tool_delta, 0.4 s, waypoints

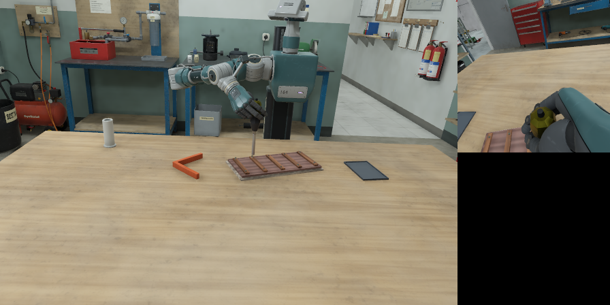R 134 342 1175, 75 66 3, 0 4 -100, 0, tips 15 40 122, 25 48 123, 7 50 123, -10 44 55, -22 42 51. Base. Camera 527, 2 38 92, 100 -4 0

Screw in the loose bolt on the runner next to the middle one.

R501500499500500500500t500530485i495492496m498485490r500499501l501499500 B500500500
